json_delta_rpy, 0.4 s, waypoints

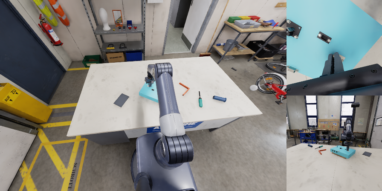R 686 3 81, -1 1 -100, -28 96 1, 5. Base. Head -6 54. Camera 15 146 842, 58 -6 -81, -10 -99 0

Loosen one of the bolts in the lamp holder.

{"arm": {"position": {"x": -0.2, "y": -0.4, "z": -0.8}, "rotation": {"roll": 0.0, "pitch": 0.0, "yaw": 46.8}, "grip": 0.00}}
